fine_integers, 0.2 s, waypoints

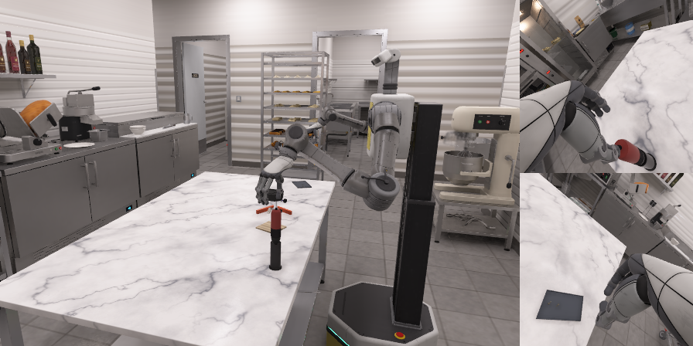R 485 -542 1030, 0 0 -100, 100 6 0, 3, tips 17 37 122, 19 65 123, 7 47 80, -11 43 72. L 443 636 1034, 2 0 -100, -49 -87 -1, 62, tips 13 -14 134, 25 -91 136, 7 -93 135, -11 -95 131. Base. Camera 135 1793 1424, 28 -93 -24, -96 -29 0
48498,-54160,102968,21477,22903,-20,292,1738,3680,12241,1873,6495,12334,692,4688,8025,-1106,4334,7151,44326,63581,103435,-30364,7964,-336,6185,1259,-1403,13399,2511,-9150,13563,652,-9266,13519,-1114,-9511,13082,0,0,0

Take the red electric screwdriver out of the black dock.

48548,-54155,102968,21485,22910,-11,310,1748,3622,12191,1860,6507,12331,691,4658,8066,-1104,4333,7160,42893,62425,102771,-30336,8039,-107,6962,1195,-804,13387,2537,-9404,13557,650,-9384,13529,-1118,-9492,13081,-1,-2,1
